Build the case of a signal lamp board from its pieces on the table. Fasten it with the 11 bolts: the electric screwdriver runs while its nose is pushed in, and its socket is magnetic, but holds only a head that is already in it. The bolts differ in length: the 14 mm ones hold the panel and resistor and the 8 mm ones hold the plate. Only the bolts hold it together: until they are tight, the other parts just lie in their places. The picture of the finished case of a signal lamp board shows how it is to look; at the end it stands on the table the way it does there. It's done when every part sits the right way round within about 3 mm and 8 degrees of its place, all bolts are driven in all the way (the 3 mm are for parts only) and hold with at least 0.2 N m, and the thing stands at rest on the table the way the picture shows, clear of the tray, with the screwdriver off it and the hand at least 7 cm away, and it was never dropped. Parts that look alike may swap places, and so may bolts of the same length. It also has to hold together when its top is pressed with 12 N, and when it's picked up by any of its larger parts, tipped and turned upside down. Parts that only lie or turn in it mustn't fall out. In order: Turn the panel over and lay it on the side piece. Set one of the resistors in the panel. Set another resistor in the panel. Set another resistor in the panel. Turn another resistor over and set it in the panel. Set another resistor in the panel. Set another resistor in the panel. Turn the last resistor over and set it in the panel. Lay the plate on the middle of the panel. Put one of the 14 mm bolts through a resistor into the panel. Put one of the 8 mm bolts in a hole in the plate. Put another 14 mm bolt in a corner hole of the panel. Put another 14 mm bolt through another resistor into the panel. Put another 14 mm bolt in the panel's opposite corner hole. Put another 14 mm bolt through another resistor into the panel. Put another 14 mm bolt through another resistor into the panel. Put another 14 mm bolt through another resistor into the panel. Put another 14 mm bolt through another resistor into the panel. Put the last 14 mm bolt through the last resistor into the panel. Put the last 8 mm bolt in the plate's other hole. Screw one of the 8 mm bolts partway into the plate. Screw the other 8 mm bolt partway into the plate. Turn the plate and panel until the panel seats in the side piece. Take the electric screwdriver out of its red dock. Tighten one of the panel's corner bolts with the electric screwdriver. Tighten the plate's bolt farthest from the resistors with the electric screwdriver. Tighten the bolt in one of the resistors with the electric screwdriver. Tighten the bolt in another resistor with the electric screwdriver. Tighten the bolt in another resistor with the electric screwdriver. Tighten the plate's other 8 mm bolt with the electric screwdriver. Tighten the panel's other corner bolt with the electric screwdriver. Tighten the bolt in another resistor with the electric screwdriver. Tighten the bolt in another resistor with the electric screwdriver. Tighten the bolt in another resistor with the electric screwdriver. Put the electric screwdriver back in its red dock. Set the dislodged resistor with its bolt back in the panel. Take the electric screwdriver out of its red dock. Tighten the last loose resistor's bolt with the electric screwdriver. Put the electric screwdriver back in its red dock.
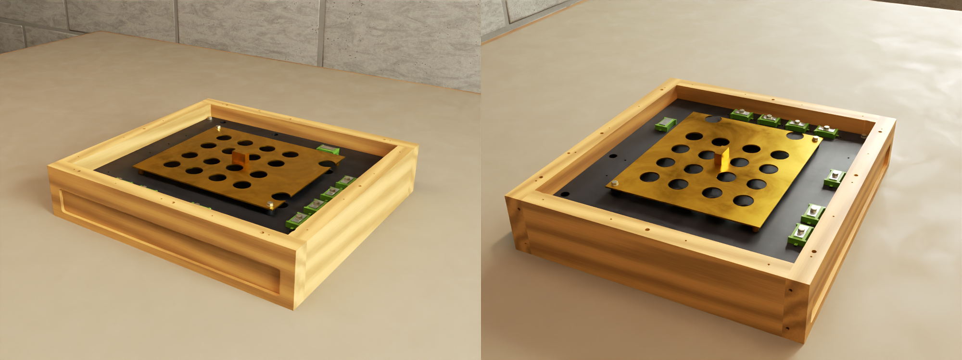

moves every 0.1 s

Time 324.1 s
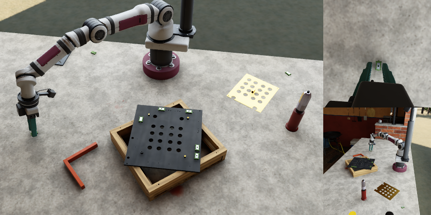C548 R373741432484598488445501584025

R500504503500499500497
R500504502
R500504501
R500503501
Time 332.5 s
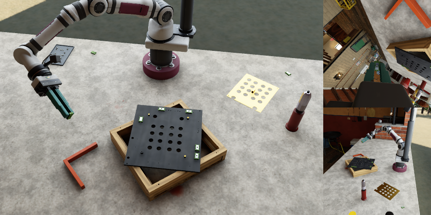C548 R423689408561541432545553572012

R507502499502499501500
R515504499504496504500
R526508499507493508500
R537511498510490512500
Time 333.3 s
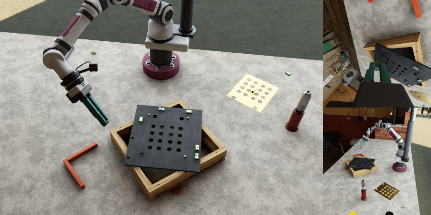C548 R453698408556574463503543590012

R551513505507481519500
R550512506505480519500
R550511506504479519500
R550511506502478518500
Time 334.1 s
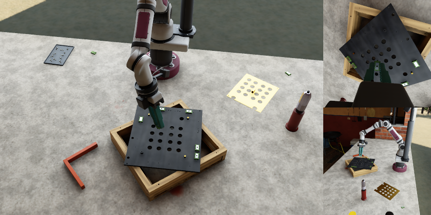C548 R495708415520597491430521568012

R546511509496475515500
R547510509495474514500
R546510510494474513500
R544510510494474511500
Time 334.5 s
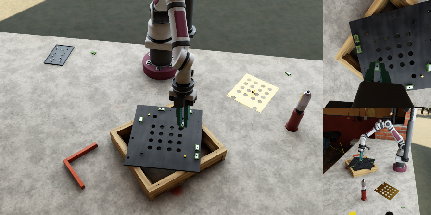C548 R515713419503599487407507535012

R540510509494476509500
R533512508495480507500
R519517505497488503500
R507520503
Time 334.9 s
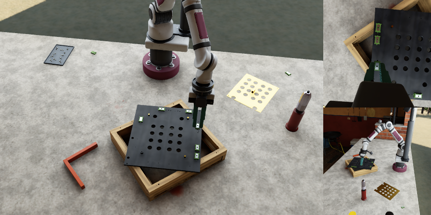C548 R526718422498598481401500512012

R502517501
R501512500500500500500
R500506500
hold
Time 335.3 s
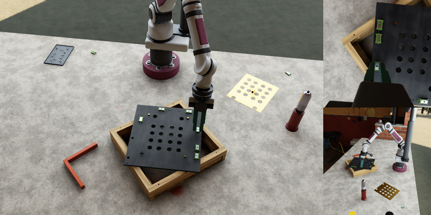C548 R527724423498598481401500511012

hold
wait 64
R500502500
R500504499
R501504499
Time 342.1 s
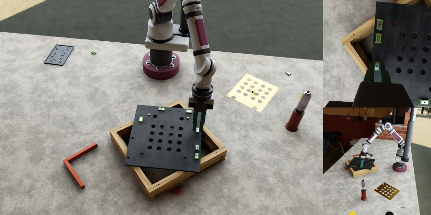C548 R527724423498598481401500511012

R501504499
R501504500
R501504500
R500503500
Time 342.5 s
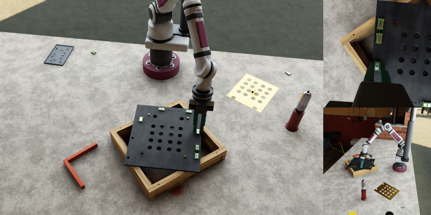C548 R527726422498598481401500511012

R500503500
R500504500
R500504499
R500500500
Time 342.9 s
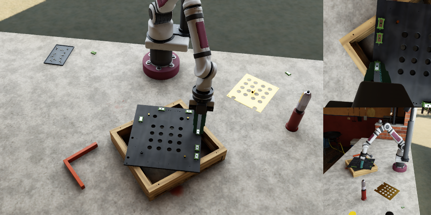C548 R527726422498598481401500511012

hold
hold
hold
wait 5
R500499500500500500515
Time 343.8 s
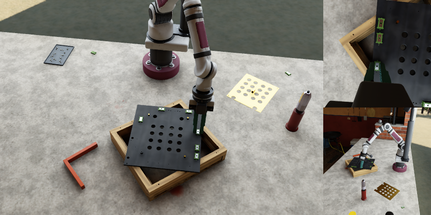C548 R527726422498598481401500511012

R500499500500500500508
hold
hold
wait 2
R500499500
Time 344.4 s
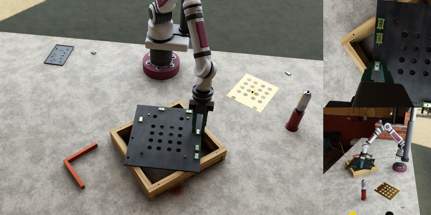C548 R527726422498598481401500511020

R500496500
R500493499
R500492500
R500493500
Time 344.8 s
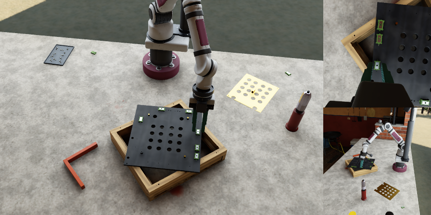C548 R527724422498598481401500511020

hold
hold
hold
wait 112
R501496500
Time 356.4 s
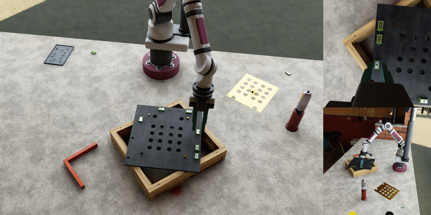C548 R527723422498598481401500511020

R501490500
R504483500
R508477501501499500500
R519482504502497500500
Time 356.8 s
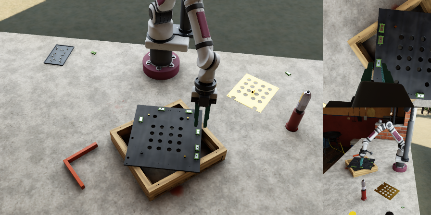C548 R529716422498598481401500511020

R532495508503495501500
R541503510503494501500
R545505513503494500500
R546506515502493500500
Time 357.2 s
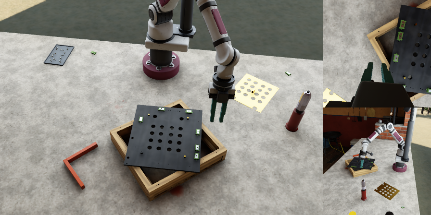C548 R545715427498599485400498503020

R545508516502493500504
R545508518503493500500
R545507520503493500500
R544507522502494500497
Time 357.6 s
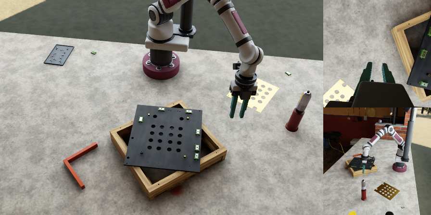C548 R561718434498599488400497494024

R545507525502494500500
R545507526502493500500
R544506527502493500500
R543506529502493500500
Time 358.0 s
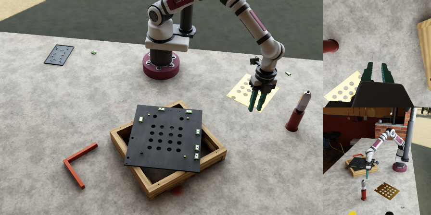C548 R582721446497600491402495483021

R541506532502494500500
R540506534501494499500
R538506535501494499504
R536507537501494499500
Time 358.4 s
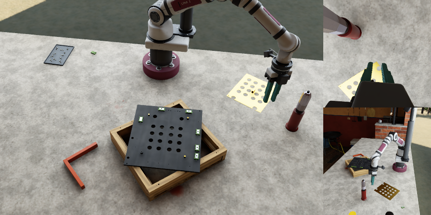C548 R599723460497600492404495474021

R536507538501494499500
R536507540502494499500
R535508542502494499500
R534508544501494499500
